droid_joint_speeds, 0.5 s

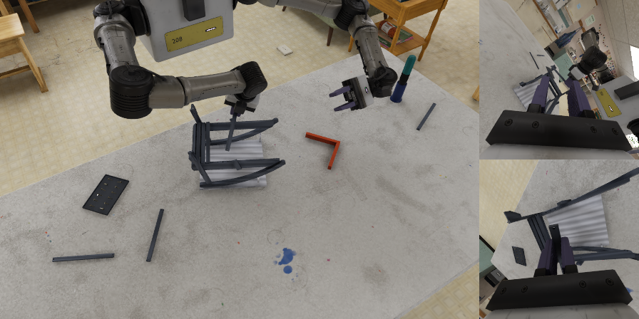R joints 95 15 -105 108 -65 80 -55, 359 3 254, -39 -7 -92, 56 78 -30, 11. L joints 62 58 -74 86 -10 64 -55, 540 251 313, 0 -100 1, -71 1 71, 34. Torso joints 370. Base. Camera 1137 -409 1064, -56 30 -77, 49 87 -2

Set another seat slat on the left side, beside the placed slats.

[0.05, -0.22, -0.35, 0.37, -0.45, 0.02, 0.26, 1.00, 0.02, 0.01, 0.00, 0.01, 0.00, -0.01, 0.02, 0.63, -0.012, 0.000, 0.000, 0.000]
